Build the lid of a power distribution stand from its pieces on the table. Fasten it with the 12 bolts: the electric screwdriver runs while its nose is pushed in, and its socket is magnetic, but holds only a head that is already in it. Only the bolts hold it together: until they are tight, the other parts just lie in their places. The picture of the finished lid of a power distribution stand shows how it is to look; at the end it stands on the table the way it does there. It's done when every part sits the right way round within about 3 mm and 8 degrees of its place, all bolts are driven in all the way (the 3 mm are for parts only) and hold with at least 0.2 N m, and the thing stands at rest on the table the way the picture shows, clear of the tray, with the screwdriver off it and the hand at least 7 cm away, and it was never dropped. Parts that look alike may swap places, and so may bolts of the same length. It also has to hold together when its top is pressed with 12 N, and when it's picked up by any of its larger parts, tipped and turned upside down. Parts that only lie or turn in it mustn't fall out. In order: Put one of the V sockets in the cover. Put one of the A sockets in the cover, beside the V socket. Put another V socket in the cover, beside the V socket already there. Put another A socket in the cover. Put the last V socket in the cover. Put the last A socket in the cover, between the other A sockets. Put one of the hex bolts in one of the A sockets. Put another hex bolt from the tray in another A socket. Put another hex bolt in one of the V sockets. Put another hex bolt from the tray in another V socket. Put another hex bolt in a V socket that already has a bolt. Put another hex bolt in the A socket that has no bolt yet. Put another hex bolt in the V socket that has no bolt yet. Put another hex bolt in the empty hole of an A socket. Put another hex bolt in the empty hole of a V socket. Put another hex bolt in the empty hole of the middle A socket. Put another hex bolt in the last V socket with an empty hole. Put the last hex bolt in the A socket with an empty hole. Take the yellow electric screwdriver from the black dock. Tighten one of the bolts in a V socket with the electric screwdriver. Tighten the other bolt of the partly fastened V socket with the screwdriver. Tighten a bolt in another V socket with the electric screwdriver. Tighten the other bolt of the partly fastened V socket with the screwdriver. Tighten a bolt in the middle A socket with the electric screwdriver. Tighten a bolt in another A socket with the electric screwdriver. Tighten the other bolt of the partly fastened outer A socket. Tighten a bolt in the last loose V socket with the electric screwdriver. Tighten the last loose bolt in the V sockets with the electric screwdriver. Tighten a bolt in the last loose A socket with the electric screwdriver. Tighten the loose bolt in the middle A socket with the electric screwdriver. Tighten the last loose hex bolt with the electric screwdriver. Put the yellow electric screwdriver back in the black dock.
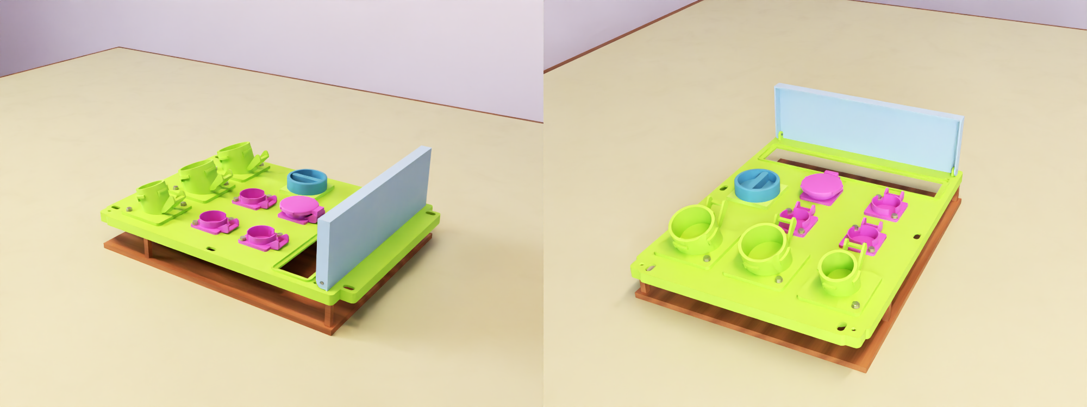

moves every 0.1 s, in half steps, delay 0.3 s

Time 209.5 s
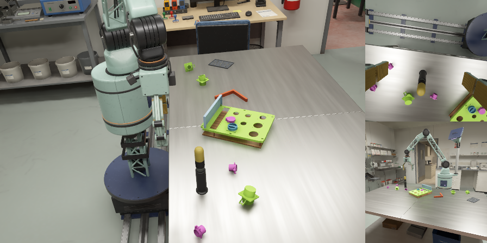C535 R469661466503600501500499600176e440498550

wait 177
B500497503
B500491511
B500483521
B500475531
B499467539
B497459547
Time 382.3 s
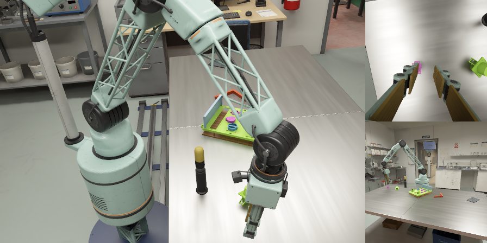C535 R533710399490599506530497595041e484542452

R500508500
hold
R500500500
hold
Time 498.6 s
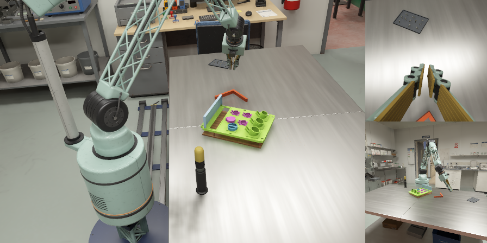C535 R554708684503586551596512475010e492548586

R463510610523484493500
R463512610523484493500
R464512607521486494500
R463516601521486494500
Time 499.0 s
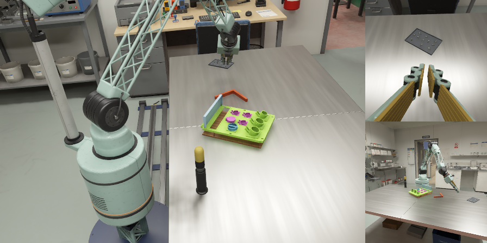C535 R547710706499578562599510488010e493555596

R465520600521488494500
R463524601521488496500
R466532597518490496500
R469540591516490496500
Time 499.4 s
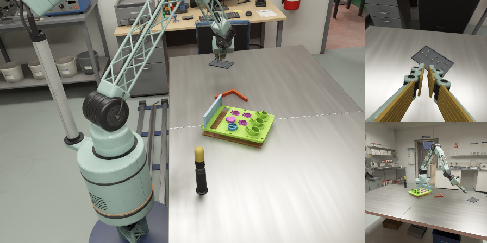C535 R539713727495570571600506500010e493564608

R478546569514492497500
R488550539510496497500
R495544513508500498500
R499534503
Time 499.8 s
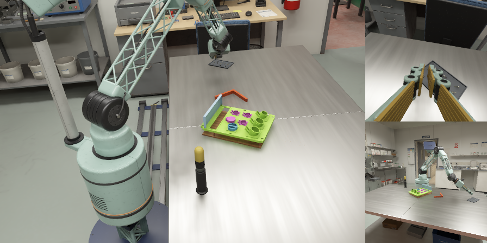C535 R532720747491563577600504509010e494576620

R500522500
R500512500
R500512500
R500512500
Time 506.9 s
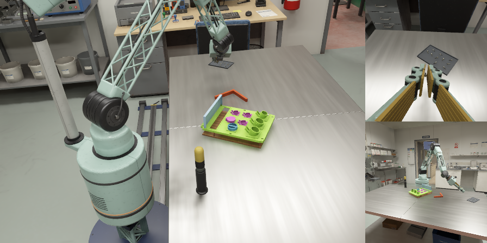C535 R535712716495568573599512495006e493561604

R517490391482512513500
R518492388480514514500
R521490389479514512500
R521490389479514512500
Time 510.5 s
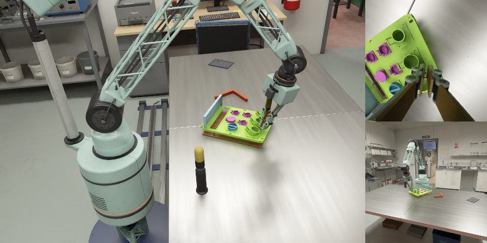C535 R575719544473596510544521413006e517549526

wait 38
R498500501
R496502500
R494504501
R494506501
R496508500
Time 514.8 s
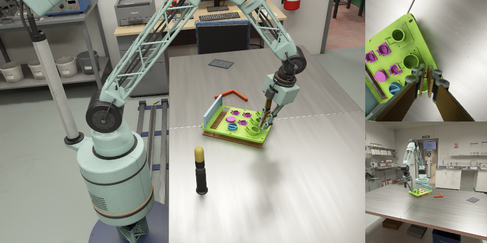C535 R575719544473596510544522413006e517549526

R497508499
R499508498
R499506498
R500504500
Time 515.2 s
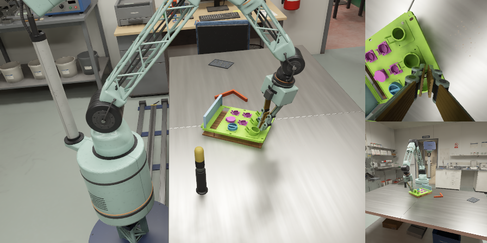C535 R573720544473596510544522413006e517549526

R500502500
R500502500497500499500
R500502500496500500500
R501502502494498501500
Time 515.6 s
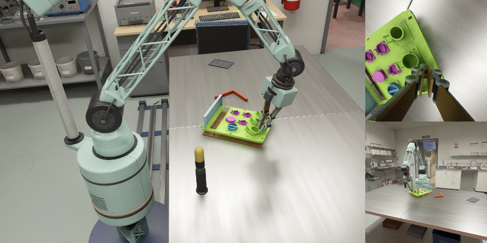C535 R573721544473596510544522413006e517550526

R503502501495498503500
R501502502494500501500
R500502500493500499500
R498502501491500496500
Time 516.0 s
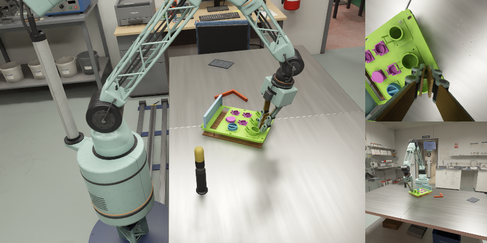C535 R573722544473596508544520413006e518550527

R497502504488500495500
R497500504487500493500
R499500503
hold
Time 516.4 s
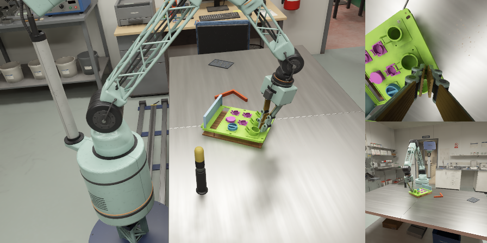C535 R573722544473596503545515412006e518550530

hold
hold
hold
hold
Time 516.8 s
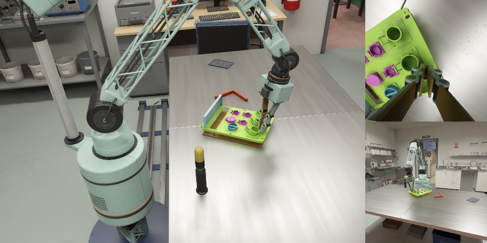C535 R573722544476597497545509411006e516549533

hold
hold
hold
R500500500500500500514
R500500500500500500504
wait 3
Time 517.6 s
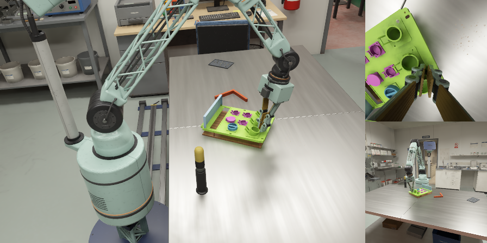C535 R573722544476597498545509411006e516549533

hold
hold
hold
hold
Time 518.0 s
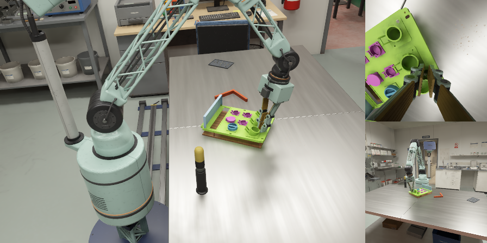C535 R573722544476597498545509411010e516549533

hold
hold
hold
hold
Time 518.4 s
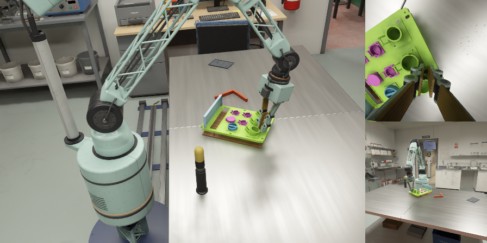C535 R573722544476597498545509411010e516549533

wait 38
R504494500
R509484500
R519472502500496500500
R523466506499492498500
R517464521500482496500
R507464537499470494500
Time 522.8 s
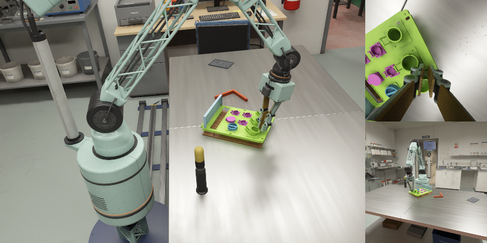C535 R574720544476597498545509411010e515548533

R498468550497462495500
R491476554496460496500
R487484551496460497500
R486488549497462499500
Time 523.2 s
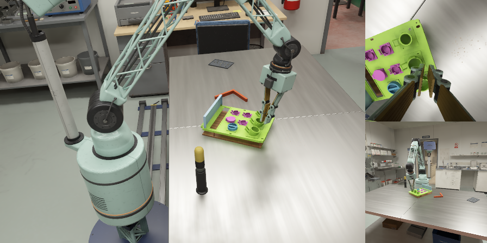C535 R577712550480598494559507420010e511545535

R488490548498462501500
R489490546497462499500
R489492546497462499500
R486492545496462502500
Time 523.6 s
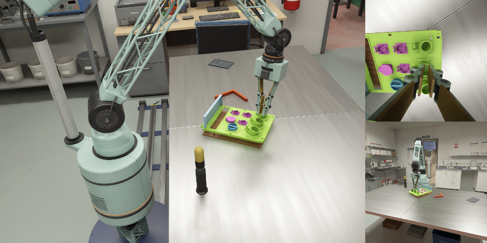C535 R574709560484598486580504440010e506543544

R486494545496462502500
R487494546496462502500
R489494546496462502500
R491496545496462502500
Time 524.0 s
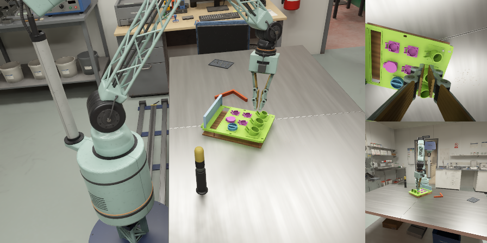C535 R571707569489597480593503464010e502541552

R490496543496462502500
R488496544495462503500
R489496541494462501500
R489496541494462501500
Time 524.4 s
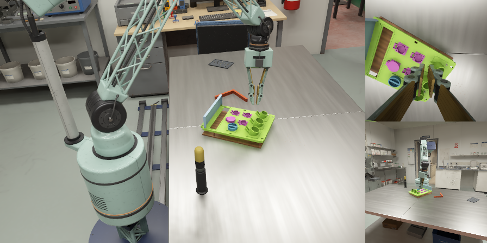C535 R569706579495597474600503491010e498541560

R489494541495464503500
R492496542495464503500
R491498540495462503500
R489500541495462503500
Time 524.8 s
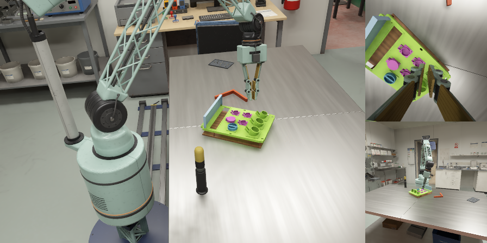C535 R566705587502595469598505519010e495541567

R491502540493462504500
R491500540493462504500
R493498539493462504500
R491496540492462502500
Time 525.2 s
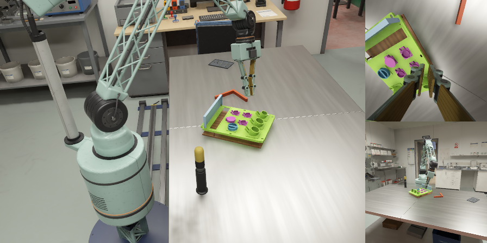C535 R564705595508594466589508545010e491541573

R491500540492464502500
R491500540490464503500
R495500538491464504500
R493500539491462504500
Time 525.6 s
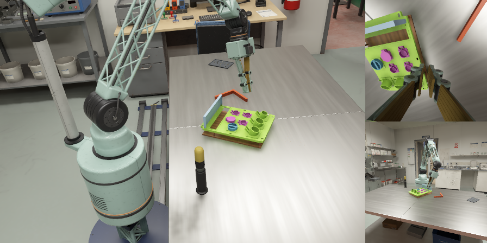C535 R562705603516592464573514567010e488542579

R492498538490462503500
R493500539490464503500
R495502540490464503500
R495502540488464504500
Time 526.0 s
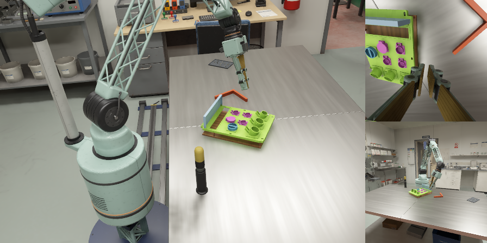C535 R561704611523590463552521583010e484543586

R493500539488464504500
R493500539488464504500
R493500539488462504500
R493500539488464504500
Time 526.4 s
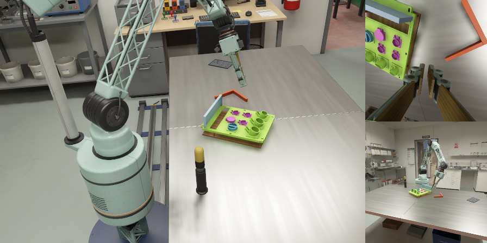C535 R560704619531588462528529591010e481544592

R493500539488464504500
R495500538487464502500
R495502538487464502500
R495502540486466503500
